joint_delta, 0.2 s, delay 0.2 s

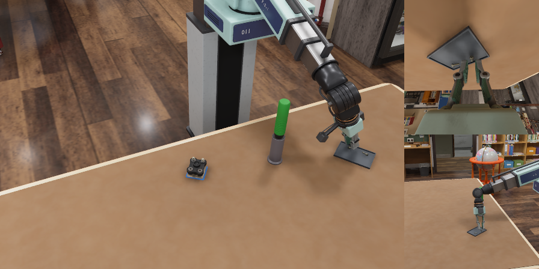R joints 1 72 62 62 26 -75 79, 603 89 33, -2 42 -91, -100 -5 0, 15. Torso joints 685. Base. Camera 1270 -720 879, -69 30 -66, 40 92 0

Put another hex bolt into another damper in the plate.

R501489500500503518510500
